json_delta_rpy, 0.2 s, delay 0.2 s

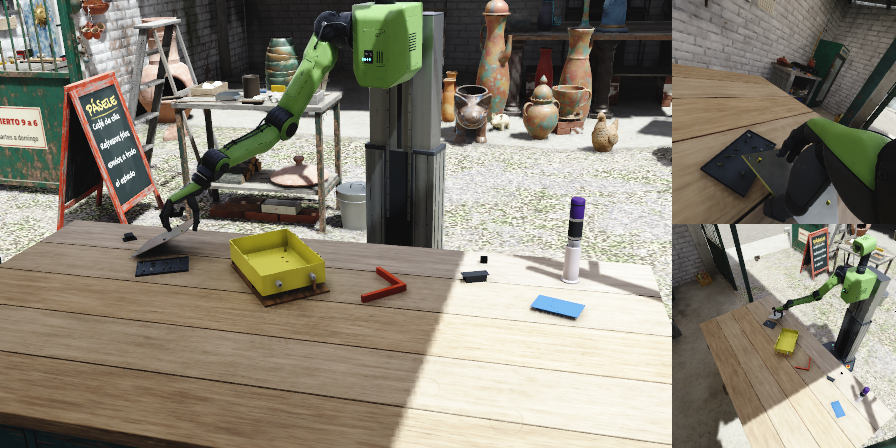R 618 -403 846, 28 9 -96, 71 -69 14, 59, tips 16 5 124, 24 79 125, 6 79 125, -10 41 66. Base. Camera 2045 953 1590, -81 -46 -37, -49 87 -3

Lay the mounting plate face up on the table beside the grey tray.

{"arm": {"position": {"x": -2.2, "y": 4.4, "z": -15.9}, "rotation": {"roll": 0.3, "pitch": -3.6, "yaw": 1.3}, "grip": 0.43}}
